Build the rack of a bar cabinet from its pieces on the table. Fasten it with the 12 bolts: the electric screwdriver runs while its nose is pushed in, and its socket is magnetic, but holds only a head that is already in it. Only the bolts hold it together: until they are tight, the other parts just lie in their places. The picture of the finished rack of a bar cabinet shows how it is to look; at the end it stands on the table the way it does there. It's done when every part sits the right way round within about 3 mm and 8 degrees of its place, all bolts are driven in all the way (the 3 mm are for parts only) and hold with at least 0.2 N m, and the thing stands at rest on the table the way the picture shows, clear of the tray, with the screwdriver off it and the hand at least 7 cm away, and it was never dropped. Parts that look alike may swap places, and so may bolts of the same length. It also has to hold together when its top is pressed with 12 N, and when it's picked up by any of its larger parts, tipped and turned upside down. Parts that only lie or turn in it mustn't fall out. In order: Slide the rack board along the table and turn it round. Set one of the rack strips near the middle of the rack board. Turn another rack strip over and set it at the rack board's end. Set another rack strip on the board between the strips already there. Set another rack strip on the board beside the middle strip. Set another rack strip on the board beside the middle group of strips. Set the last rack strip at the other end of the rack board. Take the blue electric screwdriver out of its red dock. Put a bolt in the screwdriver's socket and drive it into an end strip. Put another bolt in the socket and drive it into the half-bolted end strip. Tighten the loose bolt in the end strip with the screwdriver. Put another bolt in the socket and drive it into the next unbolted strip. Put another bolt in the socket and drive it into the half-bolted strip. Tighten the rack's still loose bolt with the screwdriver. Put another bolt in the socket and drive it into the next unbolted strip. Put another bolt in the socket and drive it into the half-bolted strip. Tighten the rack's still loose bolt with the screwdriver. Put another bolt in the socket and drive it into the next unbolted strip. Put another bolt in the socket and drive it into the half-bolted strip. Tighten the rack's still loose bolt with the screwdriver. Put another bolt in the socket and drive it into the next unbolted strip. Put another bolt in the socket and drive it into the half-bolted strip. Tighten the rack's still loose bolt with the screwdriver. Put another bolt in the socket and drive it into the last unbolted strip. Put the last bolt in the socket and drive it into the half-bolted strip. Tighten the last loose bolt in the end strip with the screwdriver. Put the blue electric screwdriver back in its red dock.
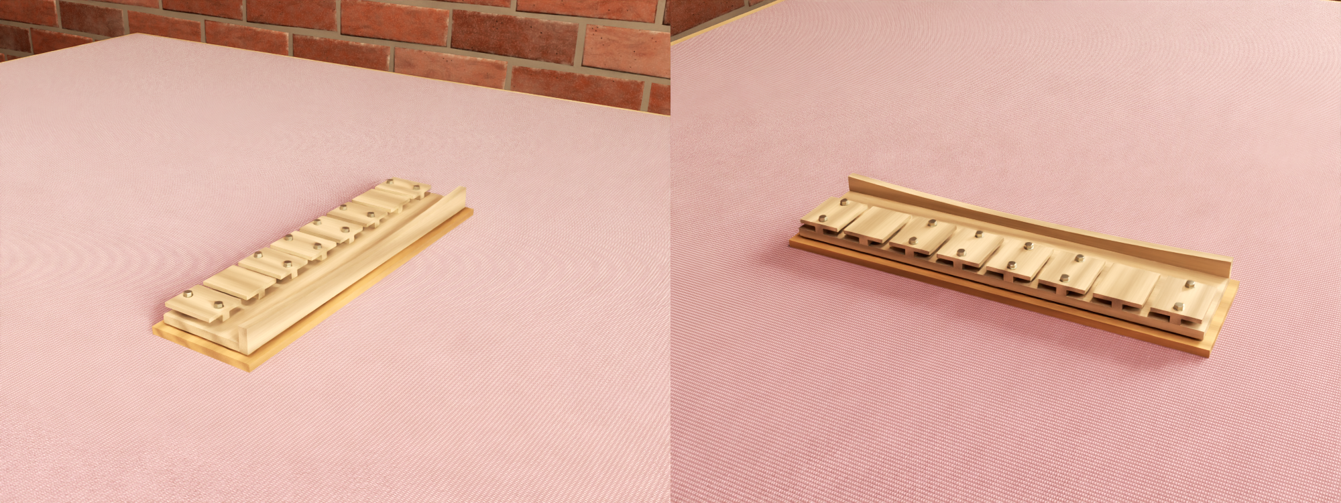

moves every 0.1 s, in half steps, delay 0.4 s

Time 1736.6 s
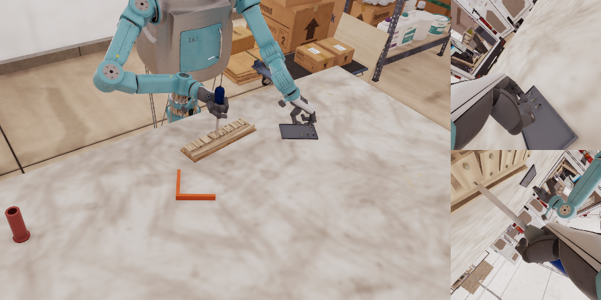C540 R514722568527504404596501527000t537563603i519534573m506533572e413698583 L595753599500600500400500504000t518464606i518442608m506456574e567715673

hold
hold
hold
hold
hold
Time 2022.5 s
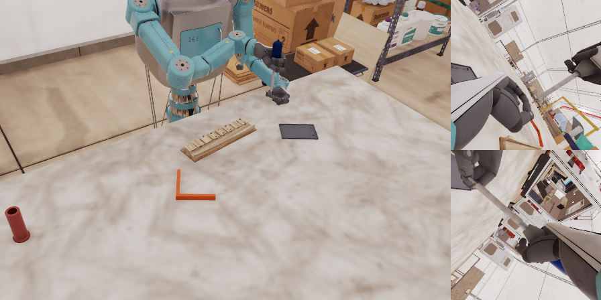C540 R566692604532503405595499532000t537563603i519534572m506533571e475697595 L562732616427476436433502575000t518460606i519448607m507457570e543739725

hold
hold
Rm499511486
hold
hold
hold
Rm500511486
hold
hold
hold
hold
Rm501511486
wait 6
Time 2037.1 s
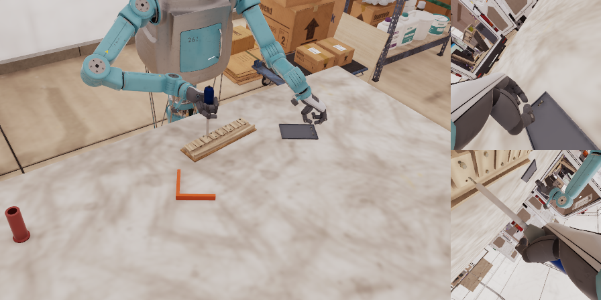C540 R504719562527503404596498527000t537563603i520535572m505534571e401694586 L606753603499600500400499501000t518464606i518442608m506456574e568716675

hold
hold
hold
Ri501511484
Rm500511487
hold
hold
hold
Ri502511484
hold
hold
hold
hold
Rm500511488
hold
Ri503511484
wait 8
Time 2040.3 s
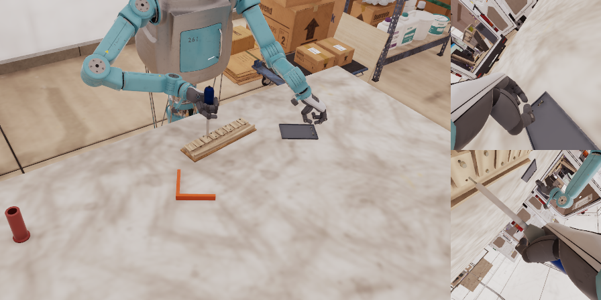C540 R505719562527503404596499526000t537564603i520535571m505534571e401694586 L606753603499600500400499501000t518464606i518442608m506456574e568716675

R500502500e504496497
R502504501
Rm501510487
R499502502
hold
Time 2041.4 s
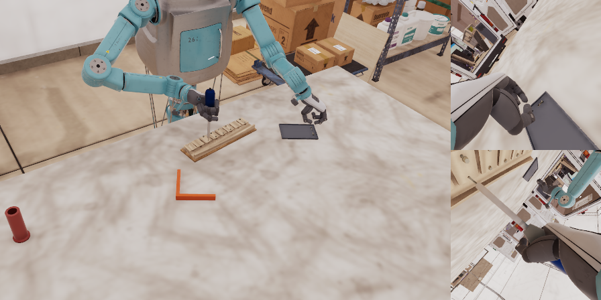C540 R505720560527503404596498527000t537564603i520535571m506534571e402694585 L606753603499600500400499501000t518464606i518442608m506456574e568716675

hold
Rm500511488
hold
hold
hold
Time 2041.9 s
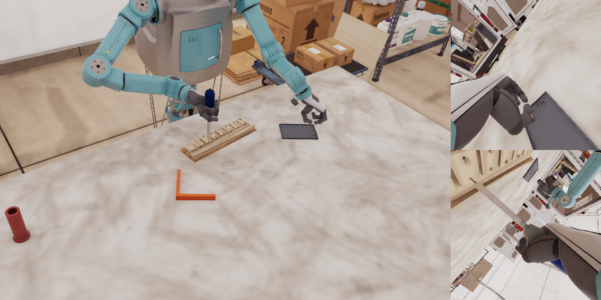C540 R505720560527503404596498526000t537564603i520535571m506534571e402694585 L606753603499600500400499501000t518464606i518442608m506456574e568716675

hold
hold
hold
hold
Rm499510487
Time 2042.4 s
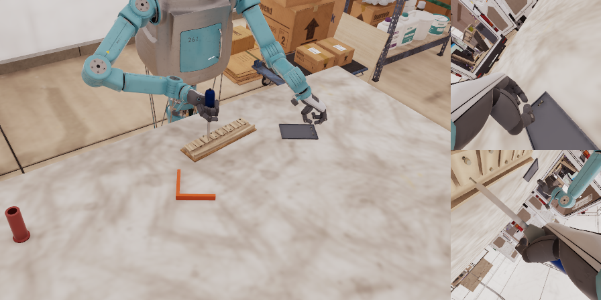C540 R505720560527503404596498527000t537564603i520535571m506534571e402694585 L606753603499600500400499501000t518464606i518442608m506456574e568716675

hold
hold
hold
hold
hold
Rm500511487
hold
hold
hold
Rm501510487
hold
hold
hold
hold
hold
hold
Rm500511488
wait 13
Rm499510487
hold
hold
hold
hold
hold
Rm500510487
hold
hold
hold
Rm501511487
hold
hold
hold
hold
hold
hold
hold
hold
hold
hold
Rm500511488
hold
hold
hold
hold
hold
hold
Rm499510487
hold
hold
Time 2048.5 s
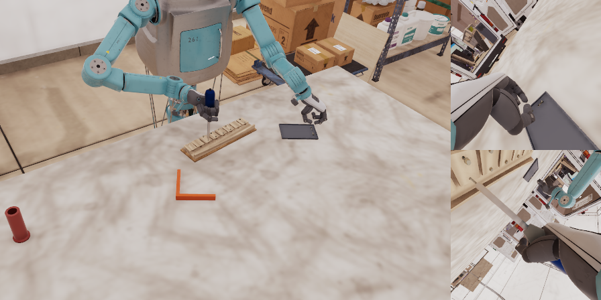C540 R505720560527503404596498527000t537564603i520535571m506534571e402694585 L606753603499600500400499501000t518464606i518442608m506456574e568716675

hold
hold
hold
Rm500510487
hold
hold
hold
Rm501511488
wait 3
R500500500
R500502500
R500504500
R500504500m500510487
hold
R502502501
R500502500
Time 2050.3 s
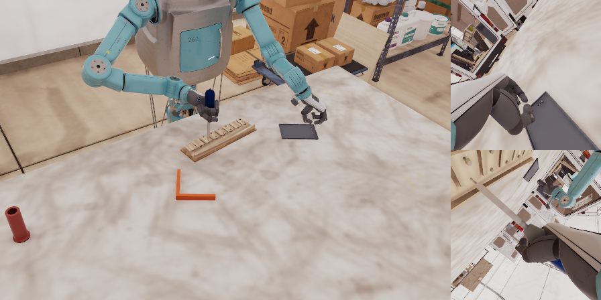C540 R505721560527503404596498526000t537564603i520535571m506534571e402694585 L606753603499600500400499501000t518464606i518442608m506456574e568716675

R500502500
R500502500
R500502500
R498502499
R499504502
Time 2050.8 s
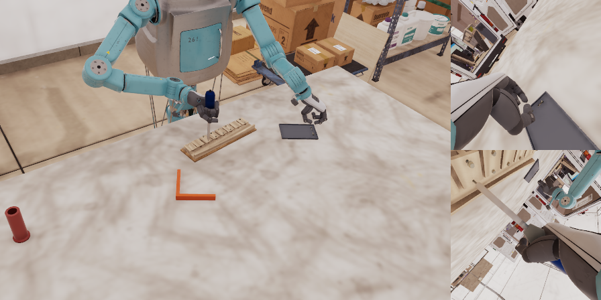C540 R505722560527503404596498527000t537564603i520535571m506534571e402695586 L606753603499600500400499501000t518464606i518442608m506456574e568716675

R499504502
R500506500
R498508499
R500508500
R500508500
hold
R499508502
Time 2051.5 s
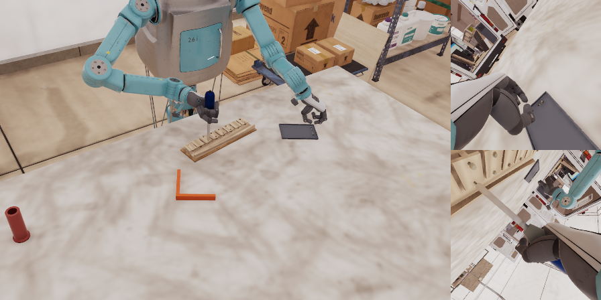C540 R505722560527503404596498526000t537564603i520535571m506534570e402695586 L606753603499600500400499501000t518464606i518442608m506456574e568716675

hold
hold
Rm500511488
hold
hold
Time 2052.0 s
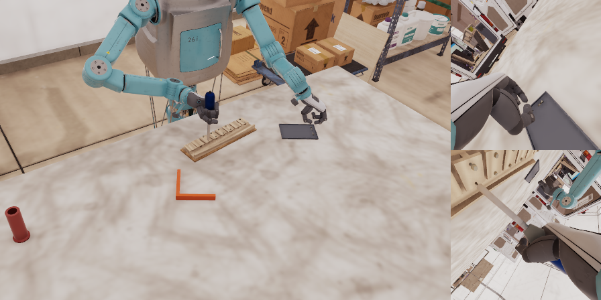C540 R505723560527503404596498527000t537564603i520535571m506534570e402695586 L606753603499600500400499501000t518464606i518442608m506456574e568716675

hold
hold
hold
hold
R499504502
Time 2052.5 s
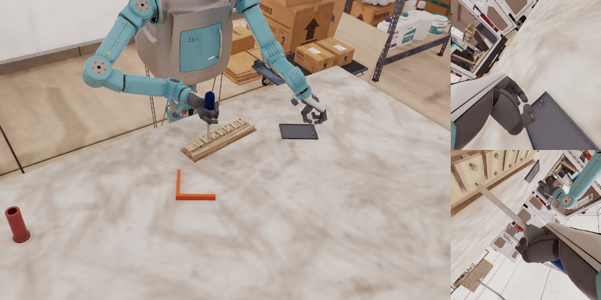C540 R505723560527503404596498527000t537564603i520535571m505534571e402695586 L606753603499600500400499501000t518464606i518442608m506456574e568716675

R499502502
hold
R499500502
hold
hold
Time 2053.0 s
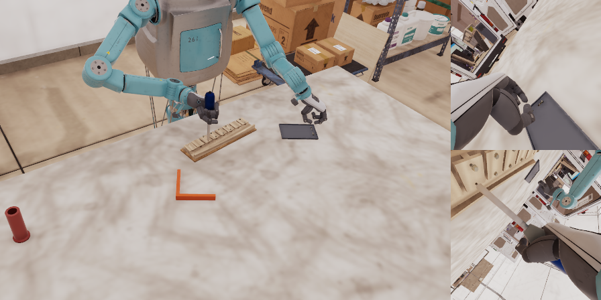C540 R505723560527503404596498527000t537564603i520535571m505534571e402695586 L606753603499600500400499501000t518464606i518442608m506456574e568716675

hold
hold
hold
hold
hold
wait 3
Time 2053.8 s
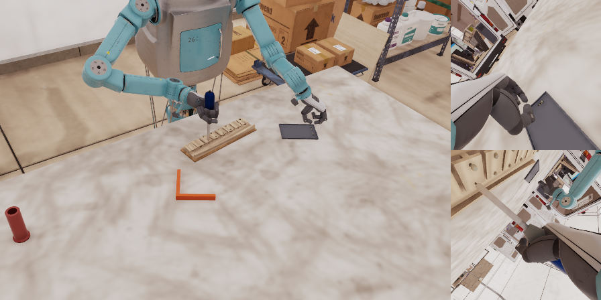C540 R505723560527503404596498526000t537564603i520535571m505534571e402695586 L606753603499600500400499501000t518464606i518442608m506456574e568716675

R500504500m500510487
R502506501
R502506501
R502506501
R500508500
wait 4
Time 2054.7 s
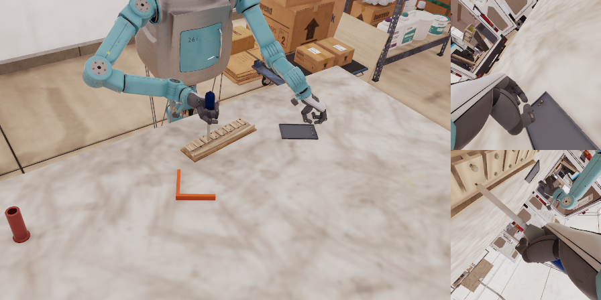C540 R505723560527503404596498526000t537564603i520535571m505534570e403696586 L606753603499600500400499501000t518464606i518442608m506456574e568716675

hold
hold
hold
hold
hold
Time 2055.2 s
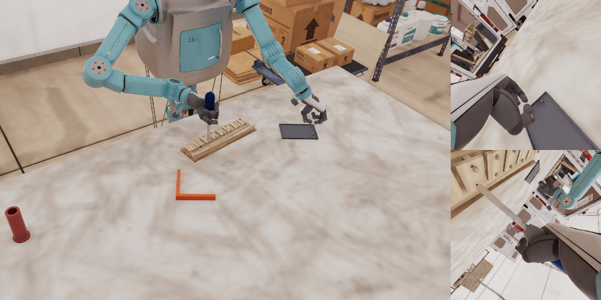C540 R505724560527504404596498527000t537564603i520535571m505534570e403696586 L606753603499600500400499501000t518464606i518442608m506456574e568716675

hold
hold
R500500500m501511488
R500498500
R499498502
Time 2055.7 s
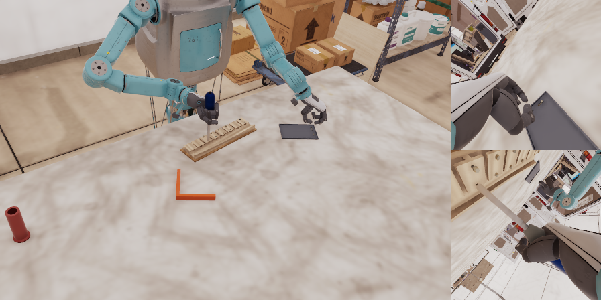C540 R505724560527504404596498527000t537564603i520535571m505534570e403696586 L606753603499600500400499501000t518464606i518442608m506456574e568716675

R499498502
hold
hold
hold
hold
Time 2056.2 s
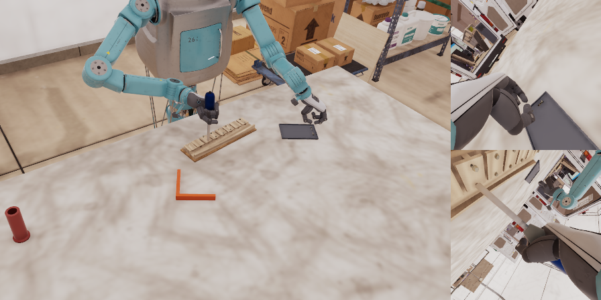C540 R505723560527503404596499527000t537564603i520535571m506534571e402696586 L606753603499600500400499501000t518464606i518442608m506456574e568716675

Rm500510488
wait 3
R500500500
R500502500
R500504500
R500506500
R499508502m500510488
R499508502
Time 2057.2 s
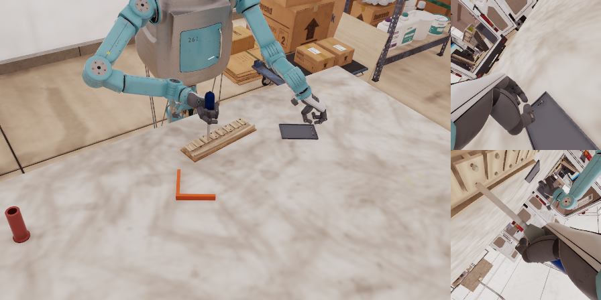C540 R505723560527503404596498526000t537564603i520535571m506534571e402696586 L606753603499600500400499501000t518464606i518442608m506456574e568716675

hold
hold
R500506500
hold
R499506502
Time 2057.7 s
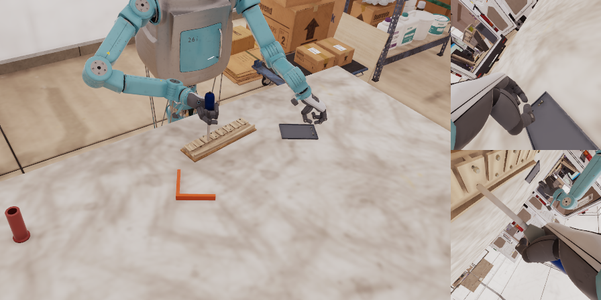C540 R505724560527503404596498527000t537564603i520535571m505534571e402696586 L606753603499600500400499501000t518464606i518442608m506456574e568716675

hold
R499506502
hold
hold
R501508503
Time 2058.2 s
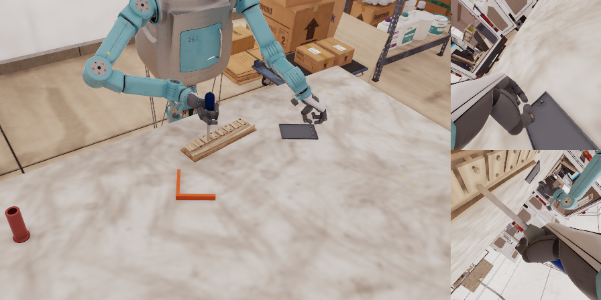C540 R505724560527503404596498527000t537564603i520535571m505534571e402696586 L606753603499600500400499501000t518464606i518442608m506456574e568716675

hold
hold
R500506500m500510487
hold
R500506500
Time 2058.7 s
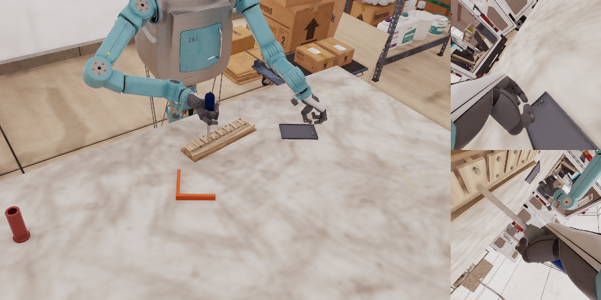C540 R505724560527503404596498527000t537564603i520535571m505534571e403696586 L606753603499600500400499501000t518464606i518442608m506456574e568716675

hold
R498506499
Rm500511488
hold
hold
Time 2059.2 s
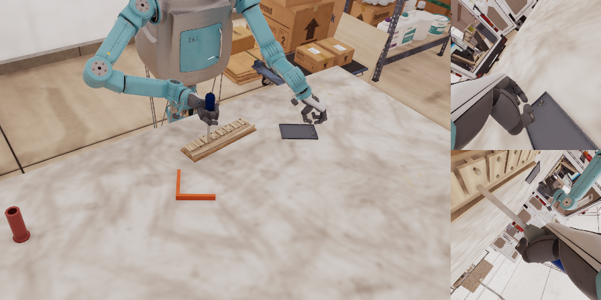C540 R506724560527504404596498527000t536564603i520535572m505534570e403696586 L606753603499600500400499501000t518464606i518442608m506456574e568716675

hold
Rm500511489
hold
hold
Rm501511489
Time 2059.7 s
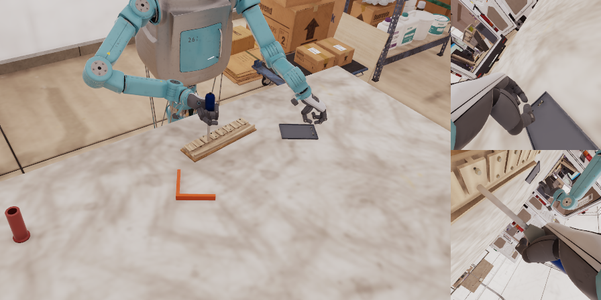C540 R505724560527504404596498527000t536564603i519535572m505533570e403696586 L606753603499600500400499501000t518464606i518442608m506456574e568716675

hold
Ri503511483
hold
hold
hold
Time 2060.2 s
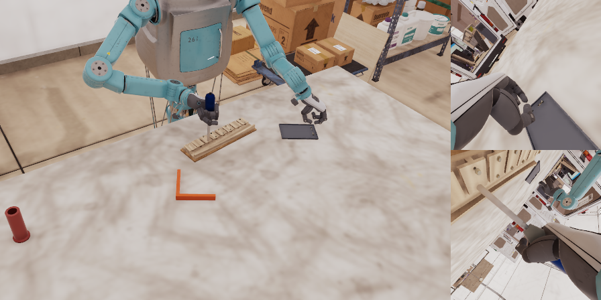C540 R505724560527504404596498527000t536564603i520535572m505534570e403696586 L606753603499600500400499501000t518464606i518442608m506456574e568716675

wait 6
Ri502511483
hold
Rm500510487
R499504502
R501502503
R502502501499500502500
R505500503497500505500
R510500503497500510500
